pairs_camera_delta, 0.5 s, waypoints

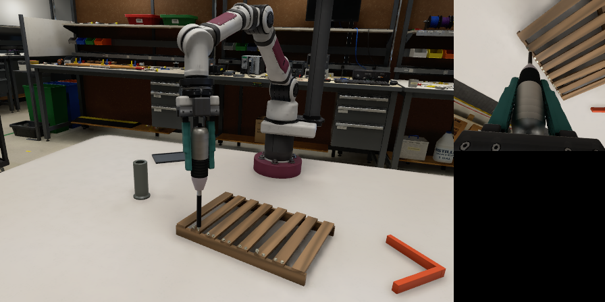R -56 26 684, 3 99 13, 95 -6 31, 36. Camera 428, 3 -95 -31

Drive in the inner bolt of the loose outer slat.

position x=-3 y=+2 z=+2 rotation rx=+0.0 ry=+0.0 rz=+0.0 grip=-10
